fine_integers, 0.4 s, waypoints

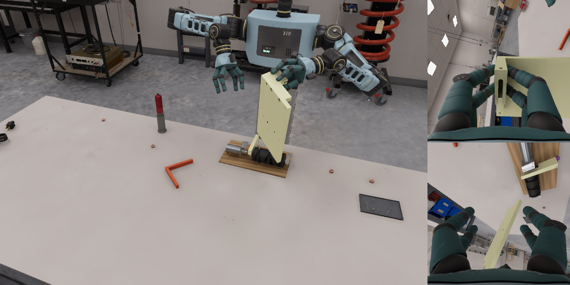R 495 -110 362, 43 35 -83, -84 50 -22, 79, tips 18 -48 131, 19 48 131, -19 48 131, -19 -48 131. L 597 82 479, 63 -76 -14, -29 -7 -96, 4, tips 19 12 129, 19 -8 128, -19 -9 128, -19 12 128. Base. Camera 1594 227 929, -76 -28 -59, -35 94 0
49540,-10982,36156,-13366,21771,1077,7905,1810,-4771,13143,1857,4754,13131,-1857,4755,13125,-1857,-4770,13137,59727,8177,47916,-10077,19308,-18564,419,1851,1226,12870,1857,-812,12847,-1857,-850,12784,-1857,1223,12846,0,0,0

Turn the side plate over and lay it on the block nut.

49901,-5852,37578,-8304,19841,3624,3838,1812,-2893,13036,1857,2108,12937,-1857,2036,12938,-1857,-2119,12944,59531,7110,47999,-9718,19583,-18728,0,1851,-446,12056,1857,1248,11676,-1857,1351,11482,-1857,-1701,10998,-1,13,4
